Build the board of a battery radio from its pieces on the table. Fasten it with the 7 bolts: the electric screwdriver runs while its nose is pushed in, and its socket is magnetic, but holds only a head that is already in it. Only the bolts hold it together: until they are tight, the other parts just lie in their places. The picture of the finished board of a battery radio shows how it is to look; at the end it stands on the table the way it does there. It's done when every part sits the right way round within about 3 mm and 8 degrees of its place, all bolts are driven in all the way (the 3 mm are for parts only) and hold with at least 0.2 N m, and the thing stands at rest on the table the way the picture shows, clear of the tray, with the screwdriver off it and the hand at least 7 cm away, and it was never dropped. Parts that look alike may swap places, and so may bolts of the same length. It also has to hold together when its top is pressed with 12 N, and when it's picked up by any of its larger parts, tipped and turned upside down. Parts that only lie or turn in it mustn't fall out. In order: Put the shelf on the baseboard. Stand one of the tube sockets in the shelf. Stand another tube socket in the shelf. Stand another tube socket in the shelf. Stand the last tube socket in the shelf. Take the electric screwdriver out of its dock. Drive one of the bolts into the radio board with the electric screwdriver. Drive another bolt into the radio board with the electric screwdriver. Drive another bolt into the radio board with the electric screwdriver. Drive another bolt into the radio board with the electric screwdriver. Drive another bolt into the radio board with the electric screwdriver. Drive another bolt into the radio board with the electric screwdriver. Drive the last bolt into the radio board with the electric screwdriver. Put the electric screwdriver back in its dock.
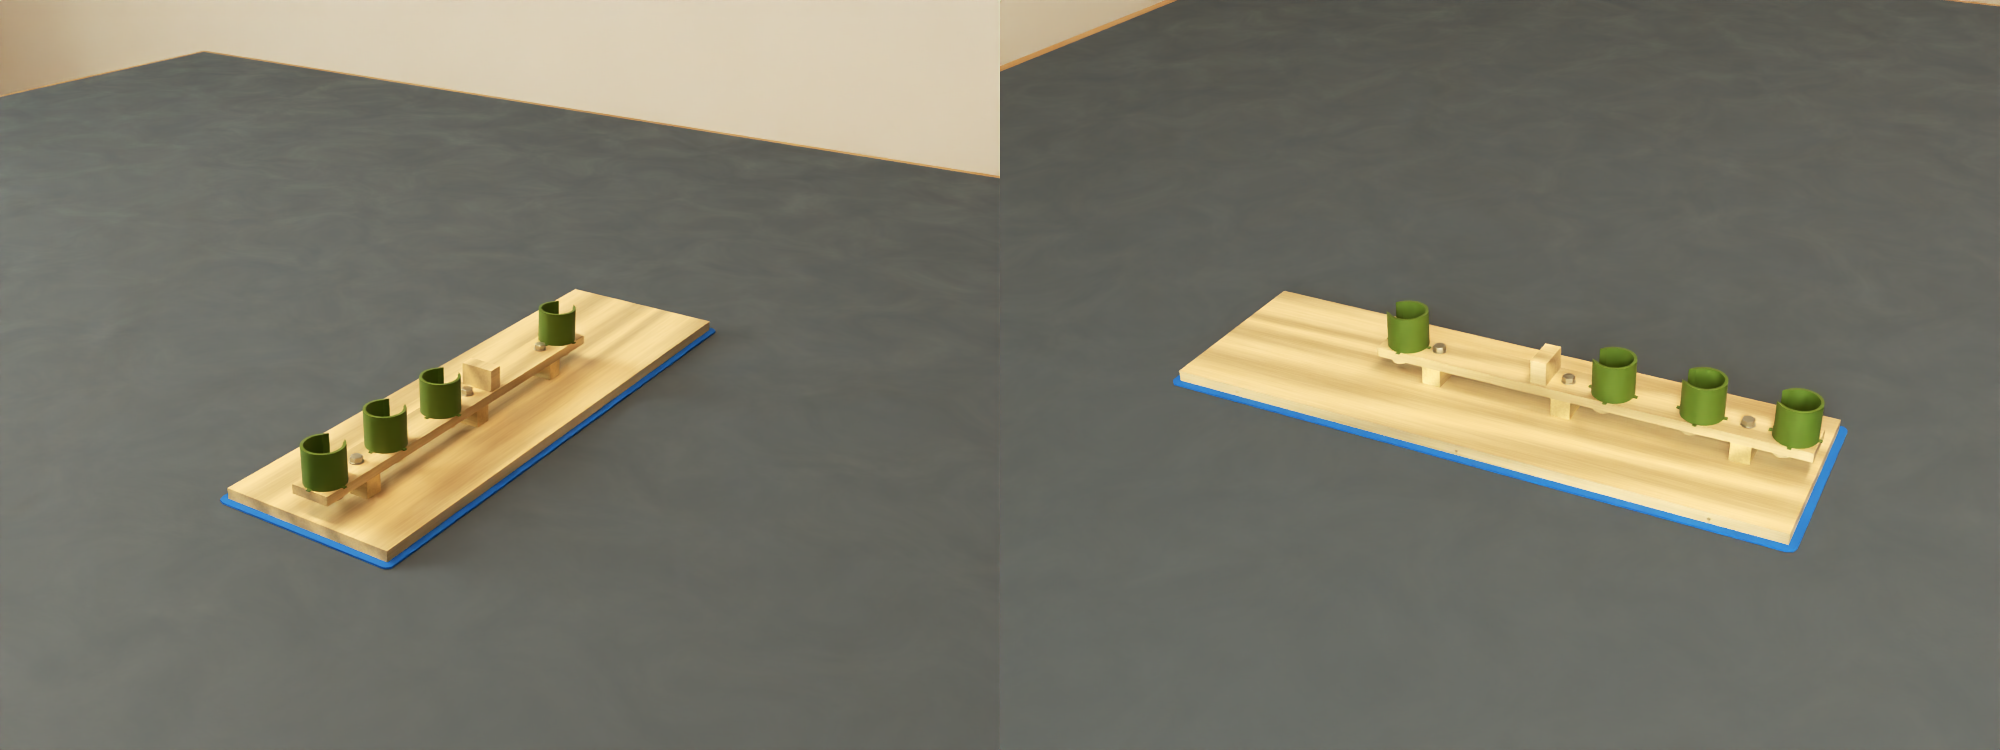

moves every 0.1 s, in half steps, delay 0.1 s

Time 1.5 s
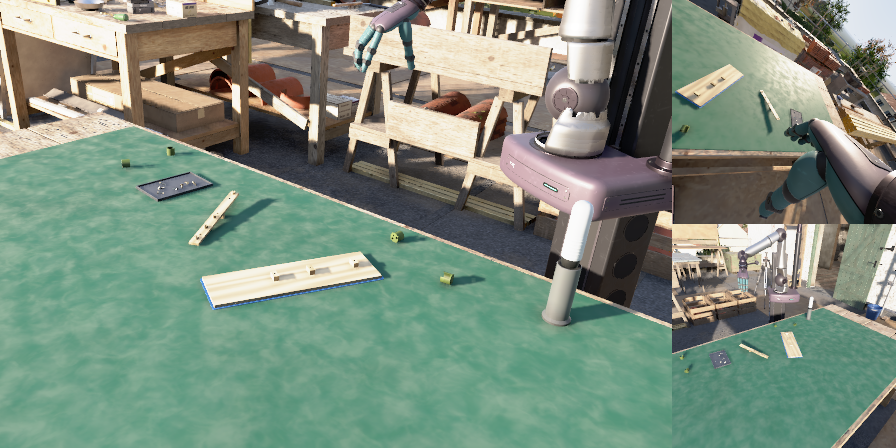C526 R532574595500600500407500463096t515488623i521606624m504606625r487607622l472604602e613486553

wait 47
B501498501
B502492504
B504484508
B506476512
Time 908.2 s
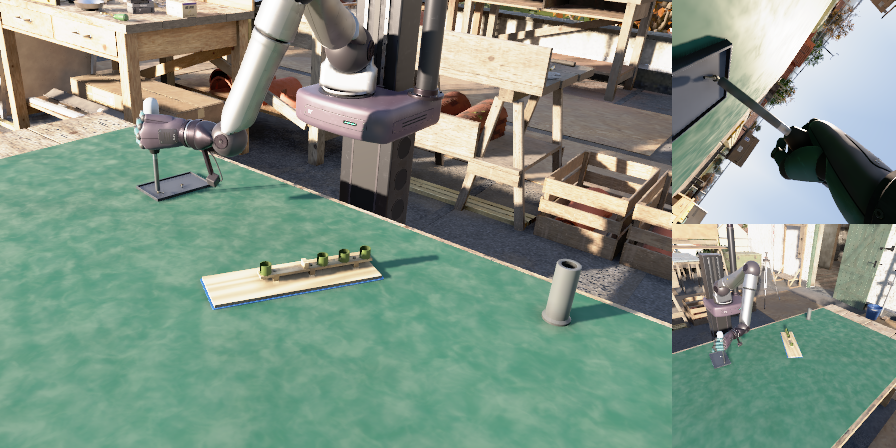C526 R398616592444503583417504444000t535565602i520539567m505537567r491532563l478531561e483528563

R501504502497496499500
R503502501497488499500
R506500499498476501500t499502498i501508490
R510500497500464500500m501508490
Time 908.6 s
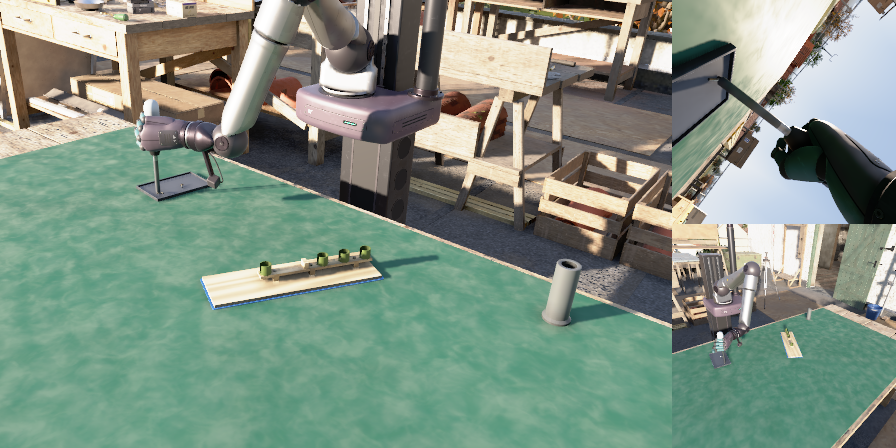C526 R398617592443503582418504443000t535565602i520539567m505537567r491532563l478531560e483529562

R511498494500456500500
R512498494500452500500
R514498493499450498500l501509489e496506497
R515498494499448498500t499502499
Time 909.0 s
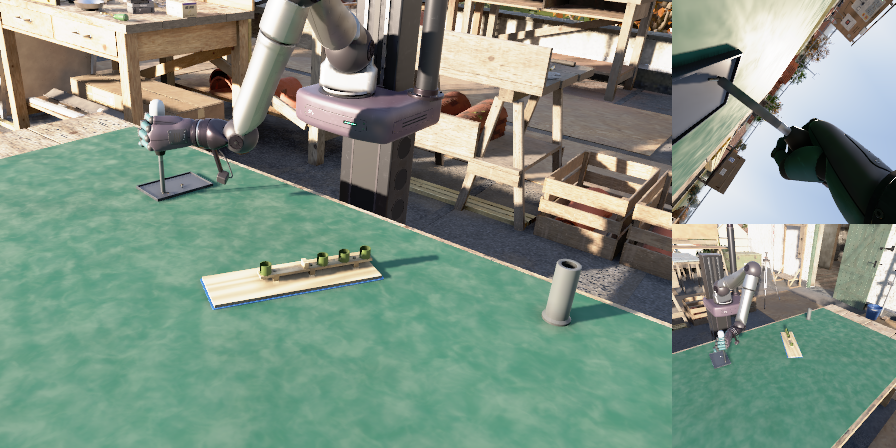C526 R398617591427503569431504427000t535565601i520539567m506537567r491532563l478531561e485529562

R515500499499450498500m500508490
R518500504499464498500
R521498510
R523498515m499508489
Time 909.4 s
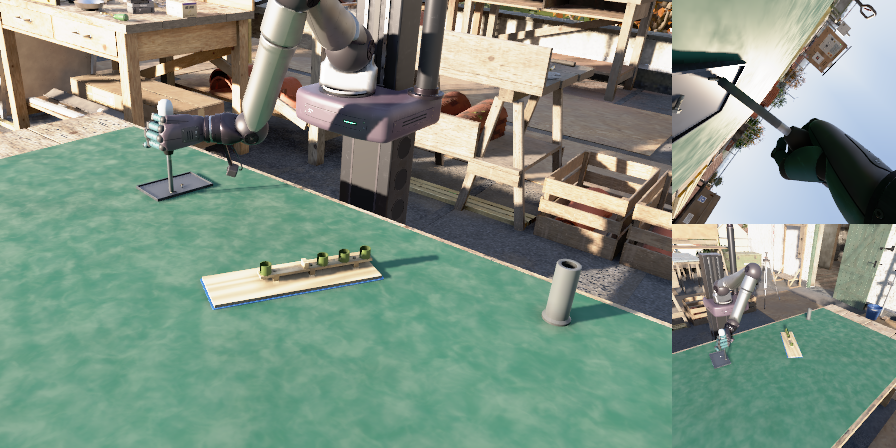C526 R400617589412503548452504412000t535565601i520539567m506537567r491532564l478531561e483531561

R523496518t499502500
R522498520
R522498520
R523500522499498498500
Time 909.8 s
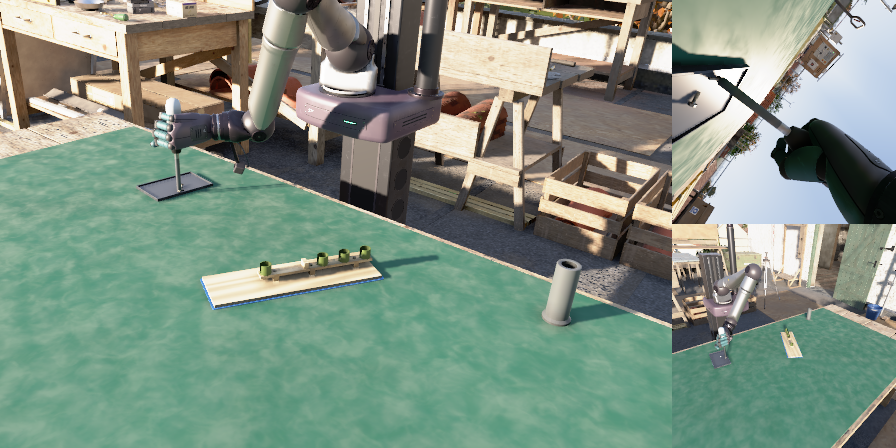C526 R403617591411503545455504411000t535565602i520539567m505537567r491532564l478531561e484532560

R520500521499494498500i500507489
R520498521500492500500t499503498
R518498522500490500500
R517498520500490500500
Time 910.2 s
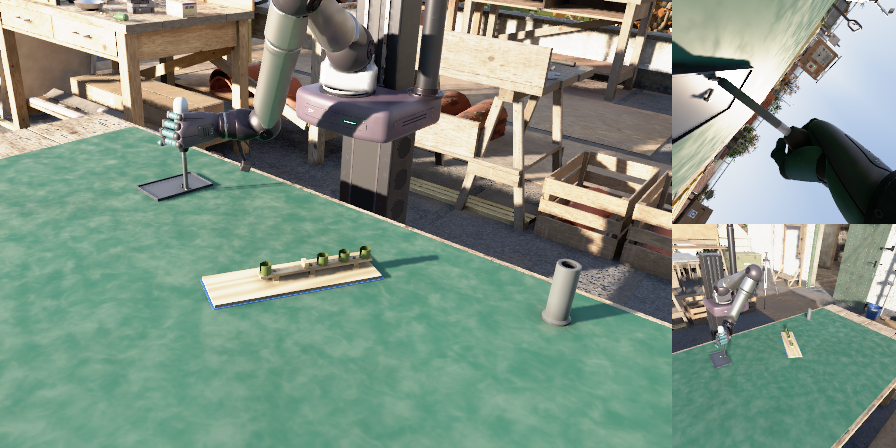C526 R407617594410503543458504410000t535565603i520539567m505537567r491532564l478531561e483533560

R515500521499490498500r498510492
R514498522
R515498524499494498500t499503498i501507489
R516498526500498500500
